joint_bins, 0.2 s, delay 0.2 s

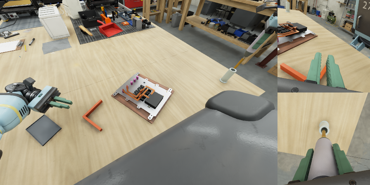R joints 129 74 -71 31 -114 107 -72, 361 -801 263, 0 0 -100, 42 -91 0, 36. L joints 97 15 -71 25 -39 115 -110, 548 131 131, -61 -77 -18, -79 62 1, 12. Torso joints 391. Base. Head -28 52. Camera 186 -35 527, 54 -29 -79, -47 -88 0

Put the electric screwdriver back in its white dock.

110 134 129 136 142 118 133 45 128 127 128 127 128 129 128 27 128 128 128 128 128 128
